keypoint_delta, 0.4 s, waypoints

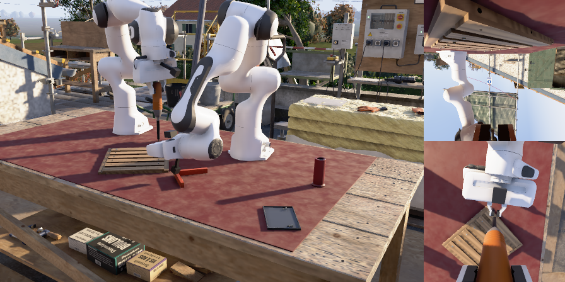R -197 254 1536, 6 100 -4, -57 0 -82, 34. L -187 457 1524, -72 15 67, -68 0 -73, 8. Camera 1341, 0 28 96, 100 -1 0

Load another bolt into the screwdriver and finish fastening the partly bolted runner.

R476498507495501491505501507 L538491461498512495510519505
